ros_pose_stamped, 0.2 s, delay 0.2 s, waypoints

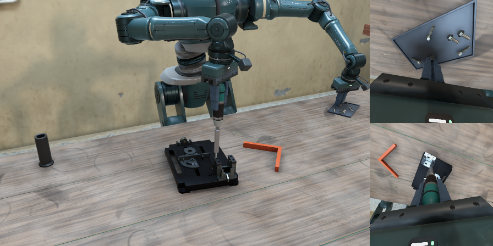R 568 -205 257, 0 0 -100, 50 -87 0, 30. L 288 550 17, -20 2 -98, -8 -100 0, 4. Base. Camera 1364 -634 655, -82 34 -45, 38 92 0
right_pose: {position: {x: 0.5682, y: -0.2046, z: 0.2572}, orientation: {x: 0.966, y: 0.258, z: -0.002, w: 0.001}}
right_gripper: {position: 0.0299}
left_pose: {position: {x: 0.2877, y: 0.5502, z: 0.0172}, orientation: {x: -0.994, y: 0.039, z: 0.103, w: 0.004}}
left_gripper: {position: 0.0037}
base: {forward: 0.0000, left: 0.0000, turn_left: 0.000}

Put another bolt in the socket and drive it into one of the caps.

right_pose: {position: {x: 0.5666, y: -0.2022, z: 0.2572}, orientation: {x: 0.966, y: 0.258, z: 0.001, w: -0.001}}
right_gripper: {position: 0.0000}
left_pose: {position: {x: 0.2877, y: 0.5501, z: 0.0170}, orientation: {x: -0.994, y: 0.032, z: 0.101, w: 0.000}}
left_gripper: {position: 0.0002}
base: {forward: 0.0000, left: -0.0002, turn_left: 0.000}
